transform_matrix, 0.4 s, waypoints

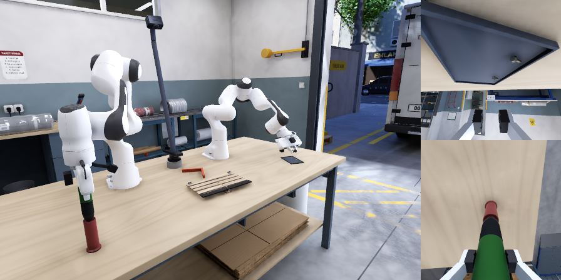R 526 -661 970, -1 0 -100, 99 -12 -1, 37. L 483 676 827, 70 -15 -69, 20 98 -1, 20. Camera 1359 -818 1316, -74 63 -23, 65 76 -3
right matrix: 0.122 0.992 -0.010 0.526 0.993 -0.122 -0.002 -0.661 -0.003 -0.010 -1.000 0.970; gripper: 0.037
left matrix: -0.681 0.203 0.704 0.483 0.137 0.979 -0.150 0.676 -0.719 -0.006 -0.695 0.827; gripper: 0.020

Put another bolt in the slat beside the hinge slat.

right matrix: 0.130 0.992 -0.002 0.526 0.992 -0.130 -0.006 -0.660 -0.007 -0.001 -1.000 0.970; gripper: 0.000
left matrix: -0.682 0.201 0.703 0.491 0.138 0.980 -0.146 0.679 -0.718 -0.003 -0.696 0.809; gripper: 0.021
